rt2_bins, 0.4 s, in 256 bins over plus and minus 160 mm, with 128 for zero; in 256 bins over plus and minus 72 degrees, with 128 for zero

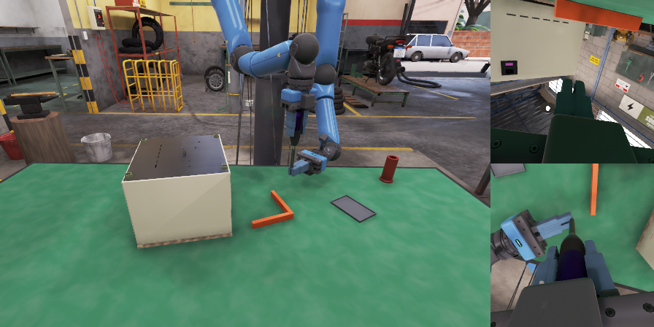R 488 110 234, -1 0 -100, 63 -78 0, 31. L 480 117 92, 76 -65 -2, 65 76 1, 3. Base. Camera 1218 66 492, -88 -13 -46, -15 99 1

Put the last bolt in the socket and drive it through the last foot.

0 128 128 128 128 128 128 197 127 128 128 128 128 128 224 128 128 128
